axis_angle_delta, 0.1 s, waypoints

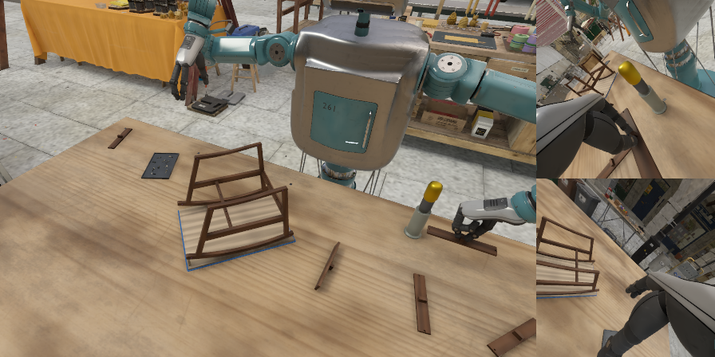R 381 -388 315, 0 0 -100, 100 0 0, 96, tips 15 -12 123, 21 106 124, 4 106 125. L 406 387 123, -1 1 -100, -2 100 1, 0, tips 15 -37 125, 16 -56 126, 6 -44 66. Base. Camera 1021 176 678, -68 -34 -65, -46 89 1

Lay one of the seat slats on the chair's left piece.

right position: 0.0 0.0 0.0
left position: 3.2 -6.2 3.0; rotation: -0.03 -0.04 1.00 10.5; thumb: 0.0 -0.6 -0.2; index: 0.1 0.5 -0.1; middle: 0.0 0.0 0.0
